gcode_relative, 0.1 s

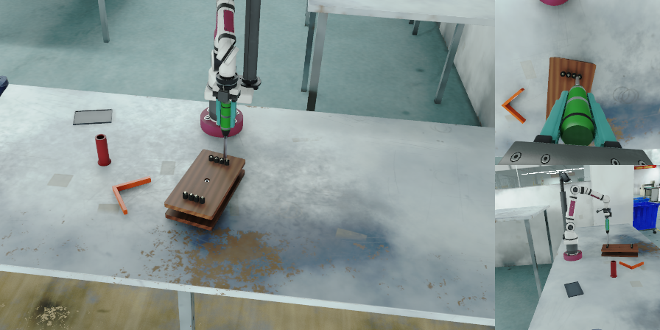R 328 59 237, 1 -1 -100, 17 99 -1, 34. Camera 1758 244 1191, -79 -6 -62, -11 99 4

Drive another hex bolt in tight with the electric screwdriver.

G91 G1 X-0.2 Y1.9 Z-1.7 A0.0 B0.0 C0.0 S0.0
